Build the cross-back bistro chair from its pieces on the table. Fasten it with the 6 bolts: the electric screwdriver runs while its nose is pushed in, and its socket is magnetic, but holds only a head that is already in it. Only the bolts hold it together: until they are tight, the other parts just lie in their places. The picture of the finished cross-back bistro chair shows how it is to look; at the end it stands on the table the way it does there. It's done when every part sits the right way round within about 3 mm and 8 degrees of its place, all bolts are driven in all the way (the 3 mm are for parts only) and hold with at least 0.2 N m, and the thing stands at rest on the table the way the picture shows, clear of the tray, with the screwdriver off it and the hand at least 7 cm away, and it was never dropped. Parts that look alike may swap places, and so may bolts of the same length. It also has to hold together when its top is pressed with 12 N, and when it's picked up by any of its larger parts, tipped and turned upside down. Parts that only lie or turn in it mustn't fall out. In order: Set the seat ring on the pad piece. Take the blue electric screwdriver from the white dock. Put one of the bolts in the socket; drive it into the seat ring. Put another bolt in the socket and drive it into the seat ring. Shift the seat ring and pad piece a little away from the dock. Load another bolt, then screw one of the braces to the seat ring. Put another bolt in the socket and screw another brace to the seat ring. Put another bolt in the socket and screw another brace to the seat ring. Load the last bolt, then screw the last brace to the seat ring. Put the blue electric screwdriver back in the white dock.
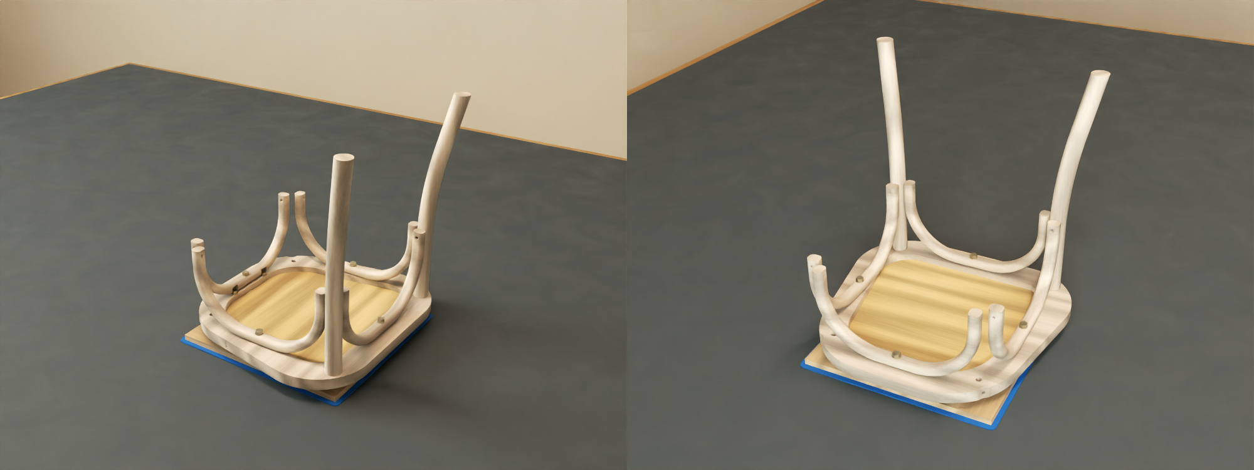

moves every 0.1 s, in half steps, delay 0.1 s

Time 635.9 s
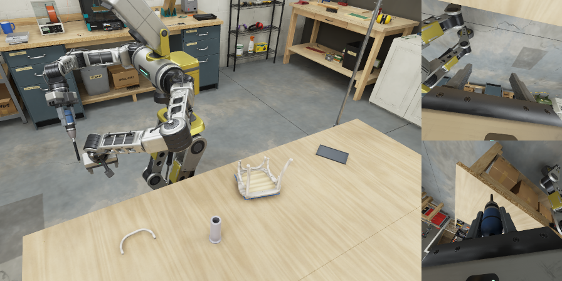C537 R361654480524581447532544584035e337624578 L396689454481588543409500459083e476621421

B508500499
B507500500
B507500500
B506500500
B506500499
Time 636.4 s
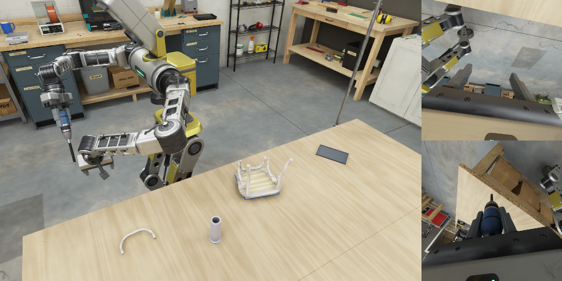C537 R358654477524581447532544584035e334624576 L393688452481588543409500459083e472621419

B505500500
B505500500
B504500500
B504500499
hold
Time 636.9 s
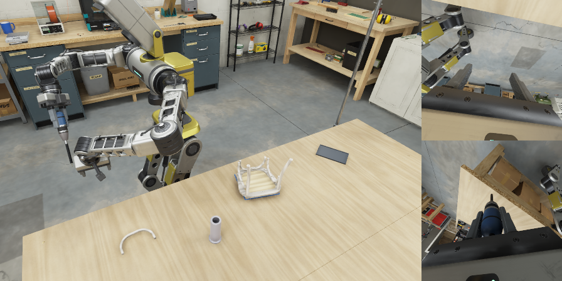C537 R355654476524581447532544584035e332624575 L390688450481588543409500459083e470621417

B502500500
hold
B501500500
B502500500
B508500500
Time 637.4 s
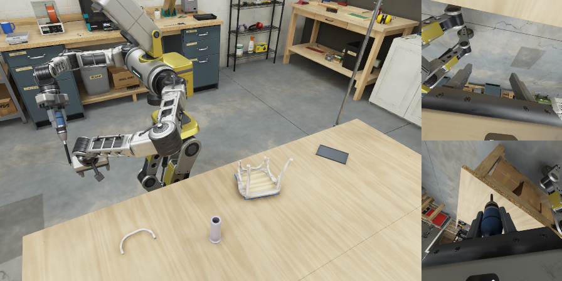C537 R355654475524581447532544584035e331624574 L389689450481588543409500459083e469621416

B515500499
B516500499
B509500501
R507496495500498500500 L508498499500498500500 B502500513
R519496482498494501500 L524498491498494501500 B499500530
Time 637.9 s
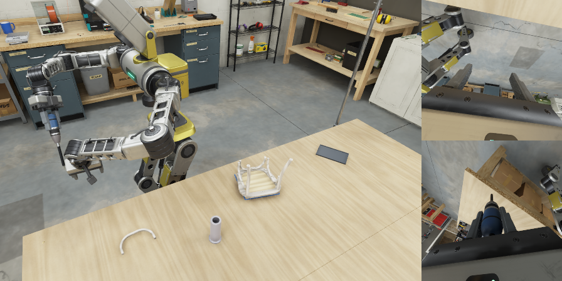C537 R349654472524581447533544584035e326624571 L384689446481588543409501459083e464621413

R530498466500490500500 L537500478500490500500 B499500545
R531500463500488500500 L539502477501488502500 B500500547
R518496480 L524500489 B500500538
R494496507498502501500 L495498504500502500500 B500500520
R472498527498510501500 L467498514499510498500
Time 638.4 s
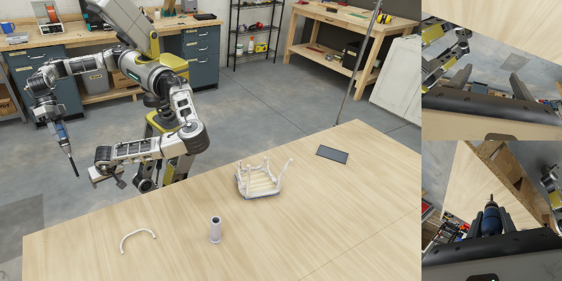C537 R367654454535582454514544589035e326625547 L406689437472588537420499441083e491621420

R463498533499512498500 L458500518499512498500
R473498525499508498500 L469502514500508500500
R490498512 L485500506500504500500
L496500501
hold
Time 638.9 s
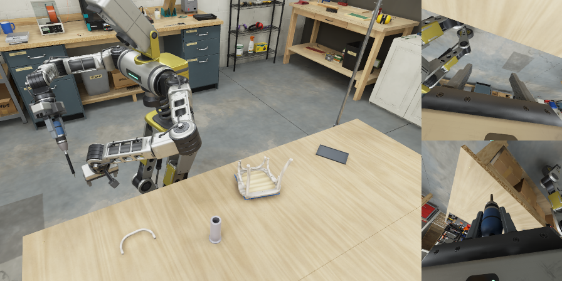C537 R361654459532581451519545587035e323625554 L399689439475589539416500446083e483622418

hold
hold
L500500500
hold
hold
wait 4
